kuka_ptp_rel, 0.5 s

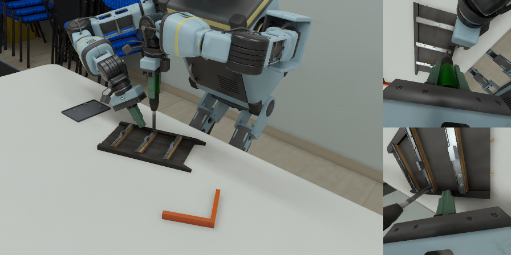R joints 100 39 -86 114 -90 61 -129, 408 -42 790, -16 51 -84, 27 -80 -54, 0. L joints 130 16 -91 110 99 -90 25, 406 10 924, 1 3 -100, -93 -37 -2, 31. Torso joints 352. Base. Camera 1242 784 1461, -70 -51 -50, -63 77 8

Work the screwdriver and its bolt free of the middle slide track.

R: PTP_REL {A1 -0.01, A2 -0.08, A3 0.00, A4 -0.16, A5 0.07, A6 0.02, A7 -0.09}
L: PTP_REL {A1 -1.34, A2 1.05, A3 0.88, A4 -2.99, A5 2.02, A6 -0.12, A7 -3.93}
L: GRIP(21.2)
